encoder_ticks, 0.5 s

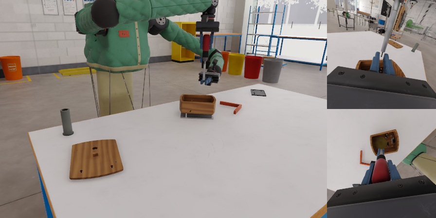R joints 94 13 -83 100 -85 97 -53, 674 167 362, 0 0 -100, -64 -77 0, 35. L joints 25 62 -46 122 -52 12 -69, 669 176 177, 50 -86 -9, -87 -50 1, 12. Torso joints 680. Camera 1578 -705 477, -78 53 -34, 56 83 1
3118,2199,1103,3187,1081,3147,1445,35,2330,2756,1524,3440,1461,2181,1258,12,680

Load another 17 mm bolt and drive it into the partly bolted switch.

3120,2201,1104,3190,1083,3149,1446,1,2294,2797,1556,3442,1489,2208,1260,12,680
